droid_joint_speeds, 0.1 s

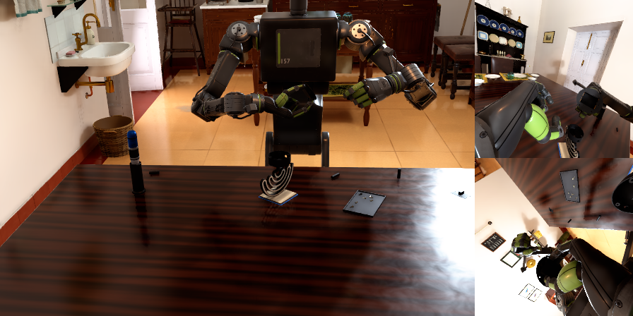R joints 43 22 -35 86 121 -77 104, 453 23 348, -31 79 53, -3 55 -84, 32, tips 16 25 124, 23 72 126, 6 72 125, -11 43 56, -22 42 50. L joints 28 45 -13 107 103 -55 10, 477 142 337, -9 -85 -51, -87 32 -37, 15, tips 17 -26 107, 17 -68 107, 6 -44 74, -10 -40 66, -22 -39 60. Torso joints 450. Base. Camera 2046 0 828, -91 -11 -40, -11 99 -4

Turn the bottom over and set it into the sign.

[0.04, -0.24, -0.14, -0.22, 0.31, -0.02, 0.74, 0.83, 0.000, 0.000, 0.000, 0.000, 0.000, 0.000, 0.000, 0.000, 0.000, 0.000, 0.000, 0.000, 0.000, 0.000, 0.000, 0.00, 0.00, 0.00, 0.01, 0.00, 0.00, 0.00, 0.84, 0.000, 0.000, 0.000, 0.000, 0.000, 0.000, 0.000, 0.000, 0.000, 0.000, 0.000, 0.000, 0.000, 0.000, 0.000, 0.000, 0.000, 0.000, 0.00]
